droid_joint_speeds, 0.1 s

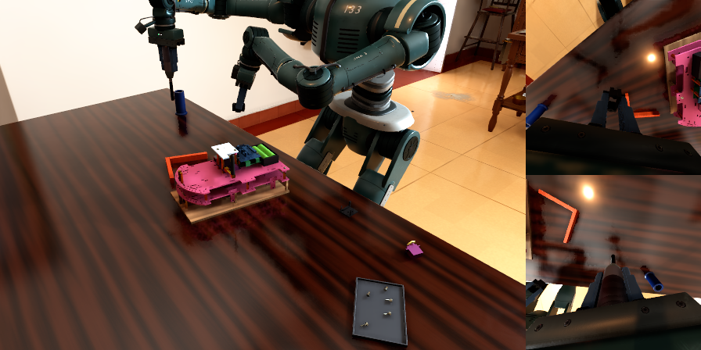R joints 85 70 -74 97 -90 101 6, 446 -402 253, 0 0 -100, 34 -94 0, 31. L joints 70 -11 -82 95 -121 94 -124, 327 -180 166, 18 -18 -97, 70 71 0, 18. Torso joints 391. Base. Camera 1026 827 634, -53 -68 -51, -79 62 0

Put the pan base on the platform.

[-0.01, 0.00, 0.00, -0.02, 0.00, -0.01, -0.02, 1.00, 0.00, -0.01, 0.00, -0.02, 0.00, -0.01, -0.01, 1.00, 0.000, 0.001, 0.157, 0.01]
